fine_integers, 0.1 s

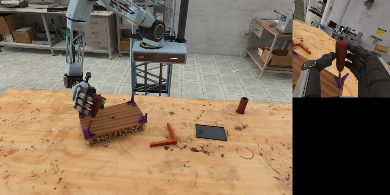R 685 -213 191, 76 65 1, 59 -69 41, 29, tips 0 -28 176, 30 24 178, 0 24 178, -30 22 178. Camera 1359 60 702, -83 -6 -56, -8 100 2
68526,-21269,19114,-17562,-11179,-20715,2890,0,-2793,17557,3034,2423,17812,0,2427,17839,-3034,2151,17766

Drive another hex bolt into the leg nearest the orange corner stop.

68282,-20846,20099,-17541,-11177,-20717,1389,0,-547,16734,3034,1158,17398,0,965,17410,-3034,1122,17395
